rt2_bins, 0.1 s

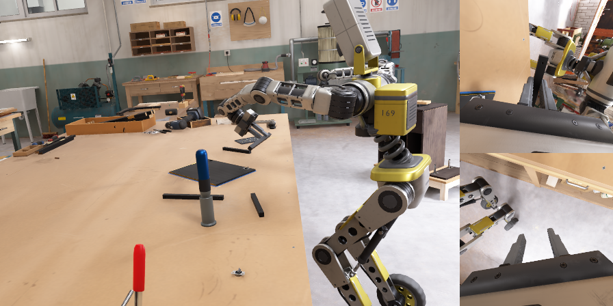R 367 -323 128, -1 16 -99, 87 -49 -9, 45. L 443 102 128, -78 -17 -60, -59 -11 80, 14. Base. Camera -479 1525 521, 60 -76 -26, -80 -60 -8

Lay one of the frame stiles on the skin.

0 125 122 127 121 127 134 151 126 136 124 128 115 103 255 128 128 128
